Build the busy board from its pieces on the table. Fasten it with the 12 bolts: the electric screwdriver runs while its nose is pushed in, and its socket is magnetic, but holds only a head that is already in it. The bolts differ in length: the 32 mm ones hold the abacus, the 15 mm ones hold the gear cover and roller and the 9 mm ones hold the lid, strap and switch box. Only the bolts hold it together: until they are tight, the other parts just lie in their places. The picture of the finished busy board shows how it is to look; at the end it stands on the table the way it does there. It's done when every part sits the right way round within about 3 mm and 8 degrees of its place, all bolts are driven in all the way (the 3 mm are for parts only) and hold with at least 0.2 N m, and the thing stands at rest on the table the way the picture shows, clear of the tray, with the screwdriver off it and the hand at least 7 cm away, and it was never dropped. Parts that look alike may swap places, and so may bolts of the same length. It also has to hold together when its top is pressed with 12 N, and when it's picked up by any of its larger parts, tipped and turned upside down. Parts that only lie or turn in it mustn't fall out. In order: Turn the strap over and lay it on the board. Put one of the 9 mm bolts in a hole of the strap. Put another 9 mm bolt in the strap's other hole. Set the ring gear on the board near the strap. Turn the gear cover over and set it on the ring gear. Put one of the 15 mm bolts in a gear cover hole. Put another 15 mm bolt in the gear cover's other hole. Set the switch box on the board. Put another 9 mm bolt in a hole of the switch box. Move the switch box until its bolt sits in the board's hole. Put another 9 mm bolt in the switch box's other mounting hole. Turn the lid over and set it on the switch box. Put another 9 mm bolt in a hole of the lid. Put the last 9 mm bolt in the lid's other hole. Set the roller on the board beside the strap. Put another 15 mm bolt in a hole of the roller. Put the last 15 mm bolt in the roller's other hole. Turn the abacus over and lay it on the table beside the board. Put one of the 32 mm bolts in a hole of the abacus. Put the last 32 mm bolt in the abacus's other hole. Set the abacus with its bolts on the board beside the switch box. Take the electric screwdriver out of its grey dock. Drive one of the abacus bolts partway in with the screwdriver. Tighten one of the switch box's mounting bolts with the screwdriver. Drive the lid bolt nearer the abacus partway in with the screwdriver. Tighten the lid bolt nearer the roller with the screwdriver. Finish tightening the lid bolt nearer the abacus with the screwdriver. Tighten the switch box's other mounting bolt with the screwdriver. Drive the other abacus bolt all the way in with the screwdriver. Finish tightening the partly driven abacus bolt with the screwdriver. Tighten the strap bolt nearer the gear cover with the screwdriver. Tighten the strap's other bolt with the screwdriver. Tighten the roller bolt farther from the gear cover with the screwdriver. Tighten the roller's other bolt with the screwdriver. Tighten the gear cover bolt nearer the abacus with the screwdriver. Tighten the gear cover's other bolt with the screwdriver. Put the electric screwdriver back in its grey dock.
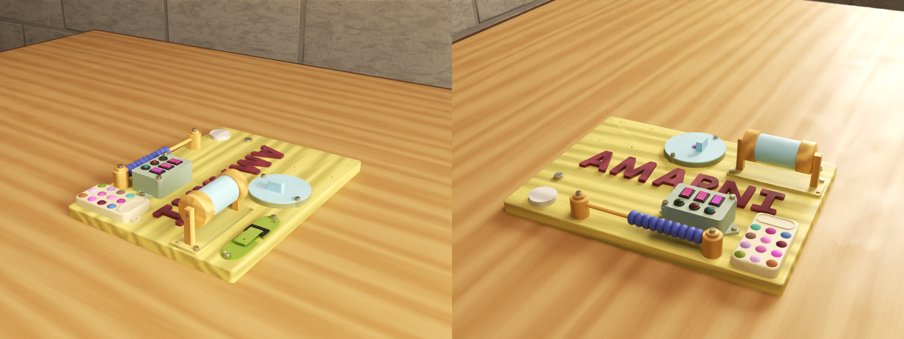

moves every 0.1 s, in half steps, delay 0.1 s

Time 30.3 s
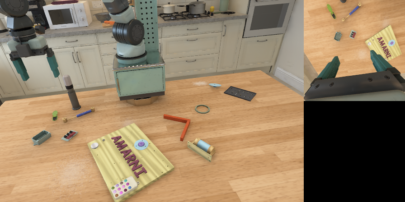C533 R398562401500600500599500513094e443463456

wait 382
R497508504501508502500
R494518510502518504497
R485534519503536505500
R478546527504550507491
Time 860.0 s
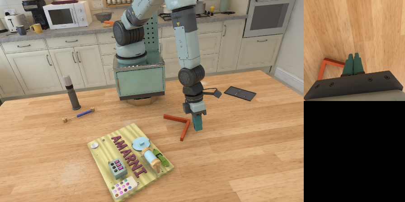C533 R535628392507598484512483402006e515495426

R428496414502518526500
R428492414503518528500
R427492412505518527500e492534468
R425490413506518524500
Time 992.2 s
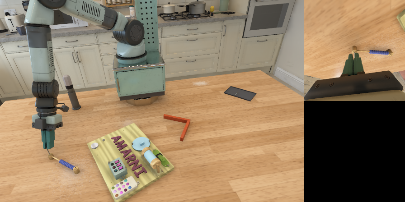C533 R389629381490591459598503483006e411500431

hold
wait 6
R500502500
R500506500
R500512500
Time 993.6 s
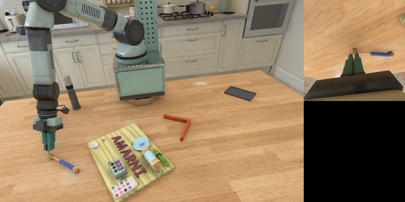C533 R388632381490591459598503483006e411502429

R503510501
R500508500
R500508500
R500508500
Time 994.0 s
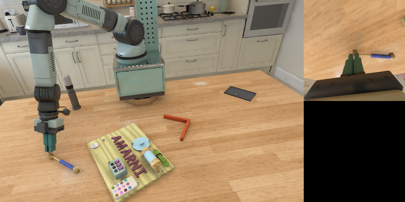C533 R389634381490591459598503483006e411504428

R500508500
R500508500
hold
R500500500
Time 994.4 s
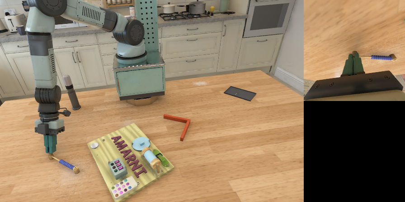C533 R389635381490591459598503483006e411505427

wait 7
R500502500500500500516
hold
hold
hold
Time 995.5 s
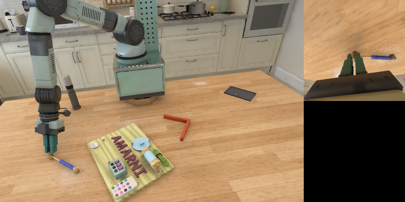C533 R389635381490591459598503483022e411505427

hold
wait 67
R502490499
R506476499501498502500
R526466498501494502500
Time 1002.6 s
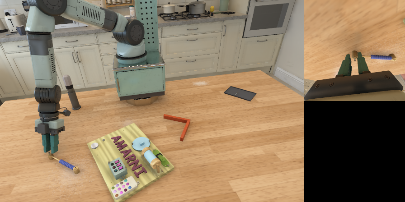C533 R389633381490591459598504483022e412503428

R554464495503488501500
R581472491503482501500
R600484493504476500500
R607498498504474500500
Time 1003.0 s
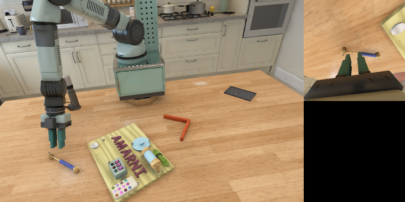C533 R404627380494592460600505495022e422496425

R606504499504474500500
R608504500504472500500
R608502504505472502500
R608504511505472502500
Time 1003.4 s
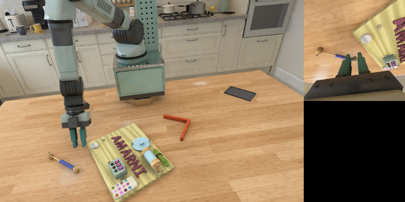C533 R426628380501593463599505515022e436494418

R608504516505470502500
R606504521505470502500
R610504526505470502500
R608504529505468502500
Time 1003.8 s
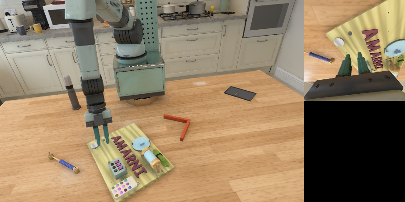C533 R449629384507594467593506535022e453493413

R601504529505466502500
R601504533505466504500
R602506539505466504500
R603506546506464503500
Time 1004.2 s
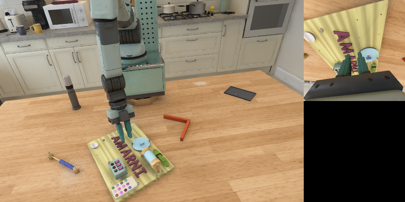C533 R470629391512595473582507557022e470492412

R600506549506462503500
R600504549505460504500e594500516
R602502548505460504500
R597502548505460504500
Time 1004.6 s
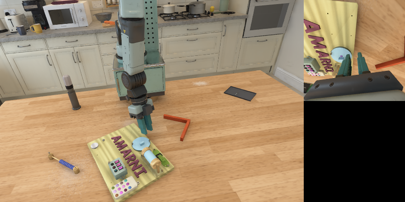C533 R491630401515597480563506578022e489492415

R594502550505458504500
R599504552505458506500
R602502548504458507500
R602504548503460505500
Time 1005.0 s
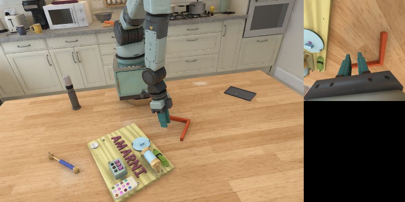C533 R511631411516598488537506593022e506492423

R602508548503460505500
R600510549504460507500
R597506547503462505500
R599502547503464505500
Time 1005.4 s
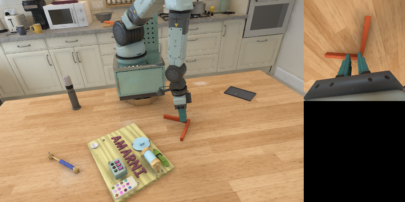C533 R532632421514599494509505599022e519493432

R597502547501464506500
R596500545500466504500
R594500546500468504500
R594500550500468504500
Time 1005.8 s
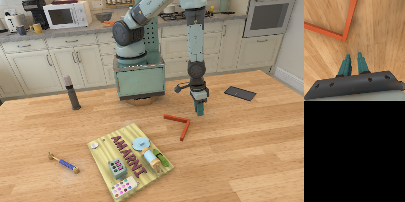C533 R552633431511599498484504599022e528495440

R590500555500470504500
R589502557500472504500
R585508559500472504500
R586510561500472504500
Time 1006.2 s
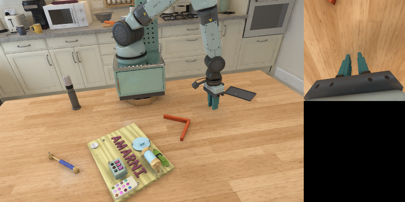C533 R570633443507600500463503593022e536499447

R586508561500474504500
R584504562500476504500
R581504564499476503500
R576506564499476503500
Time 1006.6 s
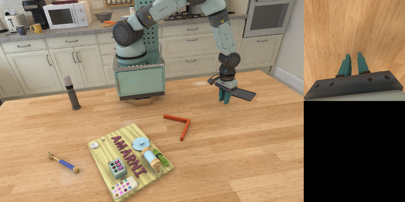C533 R587634455504600500447502585022e543506453

R578508567499476503500
R577504570499478503500
R577500575499480503500
R570500574499480503500
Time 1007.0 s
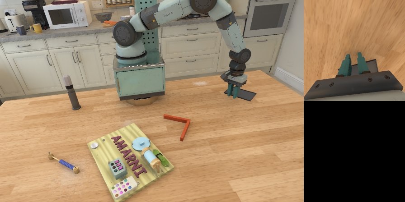C533 R604635470501600500434501575022e550515461

R560502572499482503500
R542502555498488501500
R528500537500492500500
R516500517
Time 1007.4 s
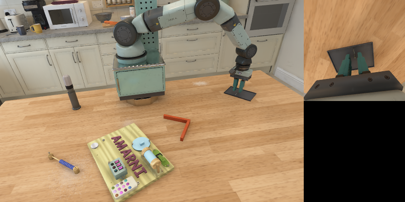C533 R613635482500600500427500568022e555522468

hold
hold
hold
hold
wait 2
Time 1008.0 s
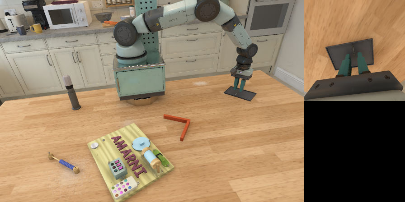C533 R614635482500600500427500568022e555522468

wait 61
R500500500500500500492
R500508500500502500500
R500516500500506500493
R500520500
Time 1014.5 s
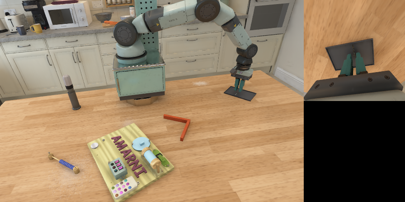C533 R614637482500600500428500569011e555523469

R500516500
R500514500
R501510497
R501506497
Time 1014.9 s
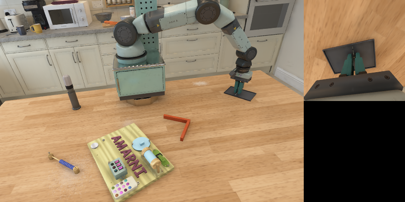C533 R614640482500600500429500570011e556525469

hold
hold
R500500500500502500489
hold
hold
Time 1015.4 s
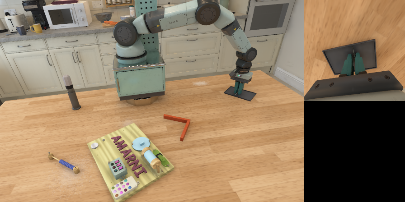C533 R614640482500600500429500571011e556526469

hold
hold
hold
hold
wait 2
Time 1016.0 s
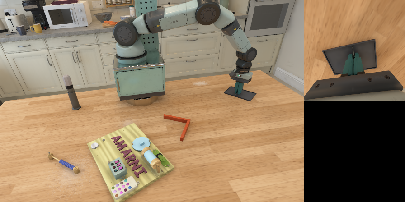C533 R614640482500600500429500571006e556526469

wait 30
R496490497
R495478494
R479474477
R456480460500504500500
R437484440500506500500
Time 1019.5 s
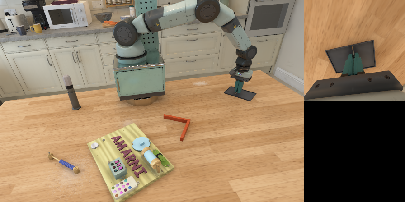C533 R611636479500600500429500571006e553519465

R426486432500508500500
R422490428500508500500
R419494427501508502500
R420498429501508502500
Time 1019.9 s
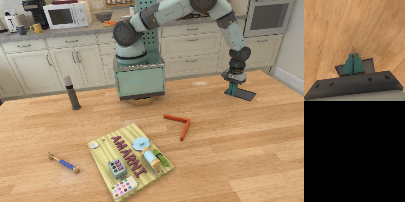C533 R596634465501600500434501575006e546509456

R417500428500508500500
R416496429500510500500
R416492431500510500500
R422490428501510502500
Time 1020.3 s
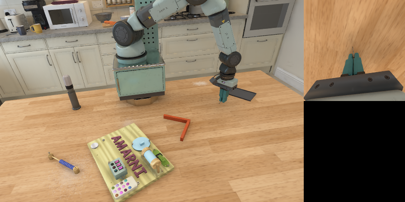C533 R579633451501600500439500579006e539502447

R424492424501510502500
R426496423500512500500
R424498420498512501500
R426500423498512501500
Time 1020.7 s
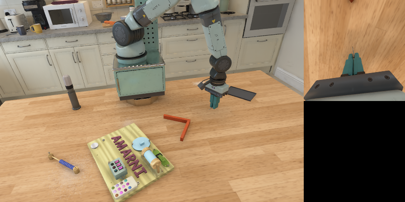C533 R563632435501600500445500583006e529498437

R423500423498514501500
R424498427500514500500
R424496427501512502500
R422494428500512500500
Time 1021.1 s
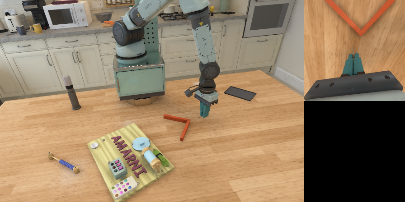C533 R547632420500600500453500588006e518497427

R418496425500514500500
R416498434500514500500
R409498439500512500500
R403498449498512501500
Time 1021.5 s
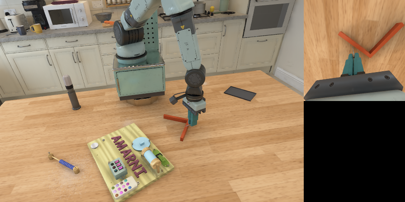C533 R530631405500600500461500592006e503496418

R399498458498514501500
R396498473500514500500
R394500488500514500500
R393498502501514502500
